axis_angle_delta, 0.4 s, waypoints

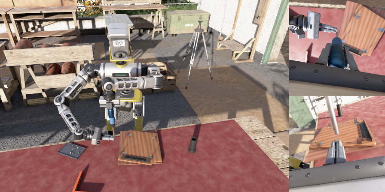R 445 -37 78, -3 98 -19, 100 3 0, 2. L 451 -24 268, -1 1 -100, -3 100 1, 32. Base. Camera 1407 168 1005, -85 0 -53, 0 100 0

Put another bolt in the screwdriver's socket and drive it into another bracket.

right position: 0.0 0.0 0.0; gripper: 0.0
left position: -0.7 -0.3 -1.1; rotation: 0.01 0.02 1.00 0.9; gripper: 2.2
base: 0.0 0.0 0.0
